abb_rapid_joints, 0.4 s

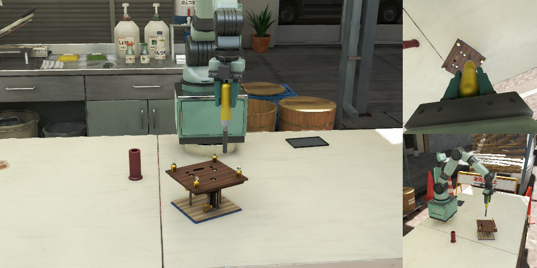R joints -5 23 -2 103 1 53 21, 463 -7 316, 1 -1 -100, 33 94 0, 34. Camera 1838 -210 707, -94 9 -33, 9 100 1
MoveAbsJ [-4.8,23.4,-2.3,103.0,0.9,53.5,21.4], vmax, fine, tool0;
g_MoveTo 34.4;

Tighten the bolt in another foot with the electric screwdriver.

MoveAbsJ [-5.8,29.8,-2.1,93.3,1.1,56.5,22.6], vmax, fine, tool0;
g_MoveTo 0.1;
